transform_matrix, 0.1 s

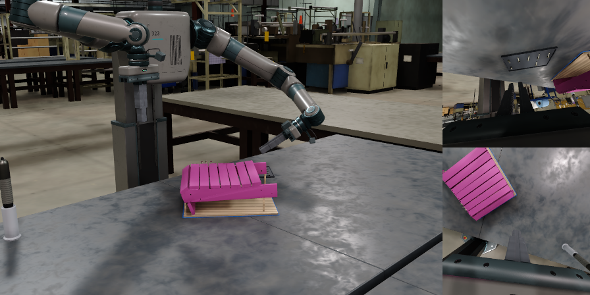R 508 -380 313, 0 0 -100, 18 -98 0, 0. L 457 242 86, -54 -63 -56, 76 -65 0, 13. Base. Camera 1766 -1171 582, -72 65 -24, 67 74 -1
right matrix: 0.984 0.181 0.002 0.508 0.181 -0.984 0.004 -0.380 0.002 -0.004 -1.000 0.313; gripper: 0.000
left matrix: 0.364 0.758 -0.541 0.457 0.422 -0.652 -0.630 0.242 -0.830 0.001 -0.558 0.086; gripper: 0.013
base: 0.000 0.000 0.000

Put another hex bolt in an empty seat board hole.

right matrix: 0.984 0.181 0.001 0.508 0.181 -0.984 0.004 -0.380 0.001 -0.004 -1.000 0.313
left matrix: 0.340 0.759 -0.556 0.456 0.379 -0.651 -0.657 0.259 -0.861 0.013 -0.509 0.046
